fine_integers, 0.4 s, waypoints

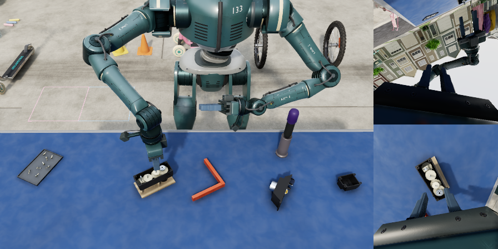R 527 -226 124, 0 1 -100, -96 -26 0, 41. L 325 -58 187, 14 -98 11, 79 18 58, 22. Base. Camera 1232 -108 1035, -69 -1 -72, 0 100 -1
52695,-22621,12373,-24891,18995,148,4078,32505,-5785,18724,12794,7692,-6574,2220,0,0,0

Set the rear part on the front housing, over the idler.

52385,-14191,13337,-21322,17502,3503,5102,32506,-5782,18725,12793,7690,-6571,2220,0,0,0
